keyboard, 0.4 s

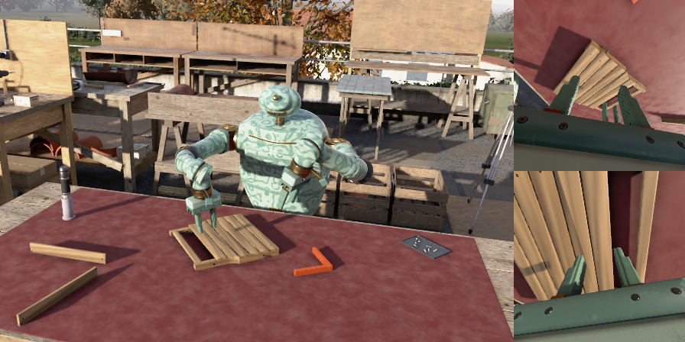R -149 742 1516, 10 99 8, -82 13 -55, 43. L 114 605 1434, -27 94 21, -60 0 -80, 58. Base. Camera 826, 1 33 94, 100 -3 0

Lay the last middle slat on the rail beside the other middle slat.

B 6 -109 10.9
